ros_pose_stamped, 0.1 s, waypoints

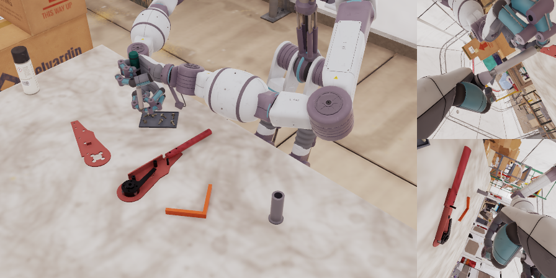R 594 -201 952, 91 37 -20, -38 93 3, 0, tips 25 50 133, 28 68 135, 9 56 79. L 659 -229 1117, 88 -48 0, 48 87 -9, 0, tips 47 -76 128, 30 -50 81, 8 -50 80. Base. Camera 1337 900 1970, -52 -54 -66, -70 71 -3
right_pose: {position: {x: 0.5939, y: -0.2013, z: 0.9516}, orientation: {x: -0.140, y: 0.763, z: 0.131, w: 0.618}}
right_gripper: {position: 0.0000}
right_thumb: {thumb_x: 0.0252, thumb_y: 0.0504, thumb_z: 0.1327}
right_index: {index_x: 0.0276, index_y: 0.0683, index_z: 0.1350}
right_middle: {middle_x: 0.0088, middle_y: 0.0555, middle_z: 0.0791}
left_pose: {position: {x: 0.6594, y: -0.2291, z: 1.1172}, orientation: {x: 0.145, y: 0.693, z: -0.206, w: 0.675}}
left_gripper: {position: 0.0000}
left_thumb: {thumb_x: 0.0471, thumb_y: -0.0760, thumb_z: 0.1281}
left_index: {index_x: 0.0299, index_y: -0.0497, index_z: 0.0811}
left_middle: {middle_x: 0.0075, middle_y: -0.0499, middle_z: 0.0799}
base: {forward: 0.0000, left: 0.0000, turn_left: 0.000}

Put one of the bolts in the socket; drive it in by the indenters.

right_pose: {position: {x: 0.5937, y: -0.2013, z: 0.9531}, orientation: {x: -0.140, y: 0.763, z: 0.131, w: 0.618}}
right_gripper: {position: 0.0004}
right_thumb: {thumb_x: 0.0274, thumb_y: 0.0663, thumb_z: 0.1229}
right_index: {index_x: 0.0314, index_y: 0.0505, index_z: 0.1230}
right_middle: {middle_x: 0.0088, middle_y: 0.0556, middle_z: 0.0790}
left_pose: {position: {x: 0.6594, y: -0.2290, z: 1.1144}, orientation: {x: 0.144, y: 0.695, z: -0.207, w: 0.674}}
left_thumb: {thumb_x: 0.0464, thumb_y: -0.0779, thumb_z: 0.1268}
left_index: {index_x: 0.0316, index_y: -0.0586, index_z: 0.0732}
left_middle: {middle_x: 0.0078, middle_y: -0.0551, middle_z: 0.0760}
base: {forward: 0.0000, left: 0.0004, turn_left: 0.000}
